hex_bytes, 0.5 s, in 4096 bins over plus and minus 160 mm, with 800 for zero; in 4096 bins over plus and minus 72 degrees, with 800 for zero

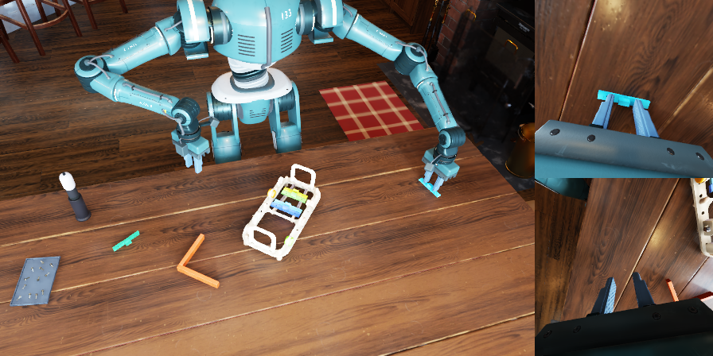R -206 922 930, 0 100 0, 78 0 -63, 31. L 589 1052 992, 0 100 0, -48 0 88, 34. Base. Camera 1074, 2 72 69, 100 -2 0

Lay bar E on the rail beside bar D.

800800800800800800B887FE8068127FF7F9802FB9800800800
